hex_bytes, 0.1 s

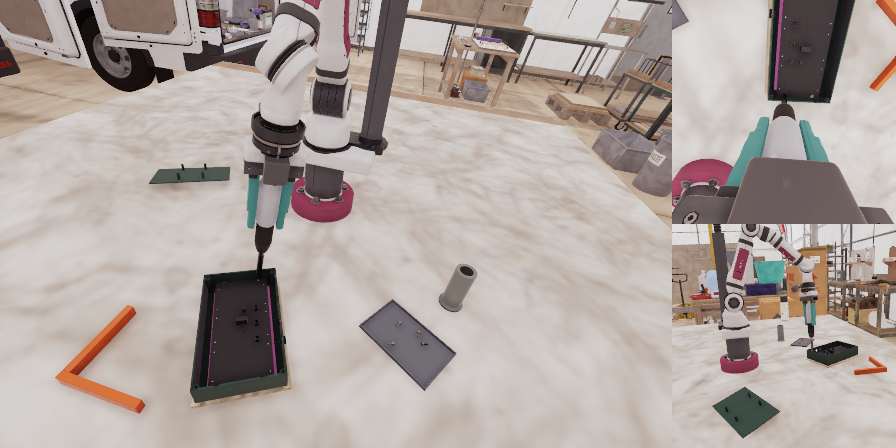R -83 321 400, -15 99 3, -96 -14 -23, 34. Camera 1258, 6 62 78, 99 -10 0

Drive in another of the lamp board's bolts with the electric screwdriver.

80181A7FD82D810801FFF
